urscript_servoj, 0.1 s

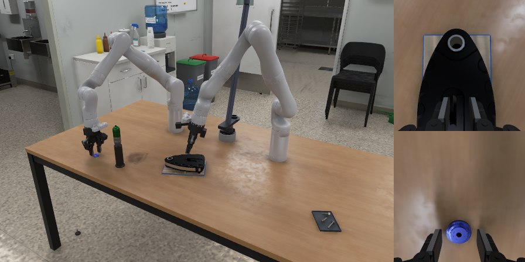R joints -23 48 -9 89 10 44 100, 560 -490 34, 0 0 -100, 100 0 0, 42. L joints 24 31 -25 114 19 22 2, 391 -8 110, 13 -26 -96, -89 -46 0, 24. Camera 1561 783 844, -77 -49 -42, -54 84 0
servoj([-0.4040, 0.8364, -0.1563, 1.5539, 0.1682, 0.7656, 1.7506]) # right
rq_move(128) # right
servoj([0.4150, 0.5414, -0.4326, 1.9920, 0.3332, 0.3851, 0.0398]) # left
rq_move(184) # left

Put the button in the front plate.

servoj([-0.4044, 0.8526, -0.1539, 1.5603, 0.1716, 0.7431, 1.7485]) # right
